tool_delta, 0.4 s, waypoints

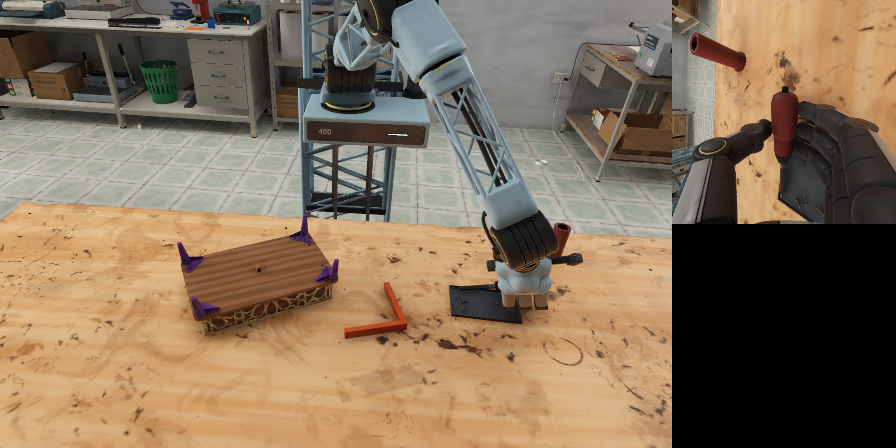R 417 646 740, 36 79 50, -5 55 -83, 29, tips 0 -27 175, 30 25 177, 0 26 177, -30 24 177. Camera 702, 1 56 83, 100 -2 0

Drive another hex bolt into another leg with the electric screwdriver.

R496500499500501500485t500520493i500488496m500489496r500491497
